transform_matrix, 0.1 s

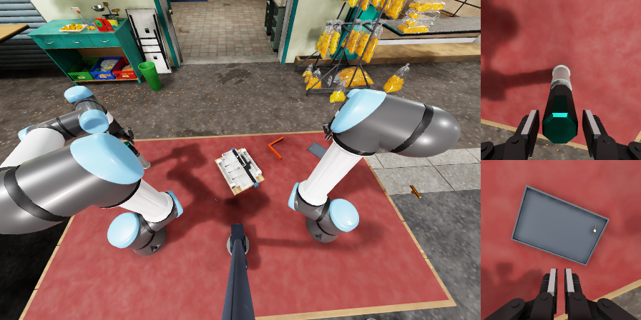R 542 -588 122, 1 1 -100, 50 87 1, 7. L 475 547 223, 1 -1 -100, -30 95 -1, 46. Camera -89 -5 852, 56 -4 -83, -6 -100 0
right matrix: -0.865 0.502 0.006 0.542 0.502 0.865 0.006 -0.588 -0.002 0.008 -1.000 0.122; gripper: 0.007
left matrix: -0.955 -0.297 0.011 0.475 -0.297 0.955 -0.008 0.547 -0.008 -0.011 -1.000 0.223; gripper: 0.046

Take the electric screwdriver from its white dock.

right gripper: 0.009
left matrix: -0.954 -0.298 0.011 0.475 -0.298 0.955 0.001 0.547 -0.011 -0.003 -1.000 0.206; gripper: 0.044
